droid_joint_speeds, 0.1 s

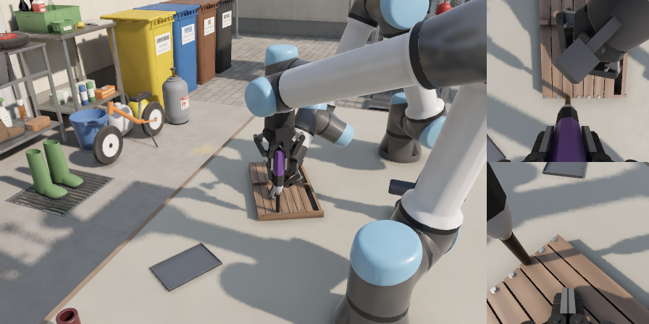R joints 33 25 133 192 68 -31, 382 60 812, 22 59 -77, 94 -34 1, 0. L joints 25 -10 123 114 89 141, 354 129 949, 0 -2 -100, -90 -44 1, 28. Camera 72 1046 1454, 34 -82 -47, -93 -38 -2

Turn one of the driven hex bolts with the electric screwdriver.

[0.00, 0.00, 0.00, 0.00, 0.00, 0.00, 1.00, 0.00, 0.00, 0.00, 0.00, 0.00, 0.00, 0.79]
